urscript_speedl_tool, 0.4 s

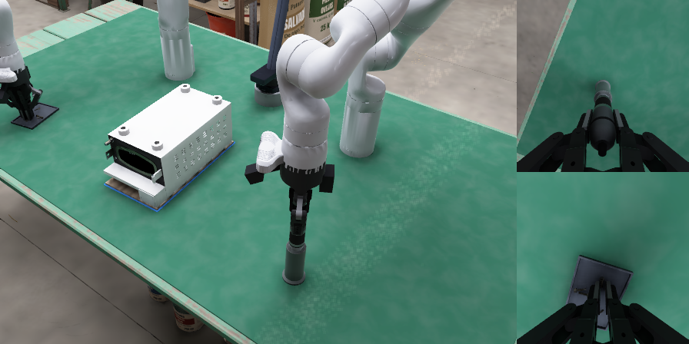R -661 798 1191, 0 100 0, -100 0 8, 7. L 77 652 633, 0 100 1, 11 -1 99, 29. Camera 826, 0 65 76, 100 -1 0

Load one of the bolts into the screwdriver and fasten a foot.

speedl(in_tool([0.000, 0.000, 0.000, -0.01, 0.00, 0.00]), a=5) # right
rq_move(249) # right
speedl(in_tool([0.000, 0.000, 0.000, 0.00, 0.00, 0.00]), a=5) # left
rq_move(255) # left
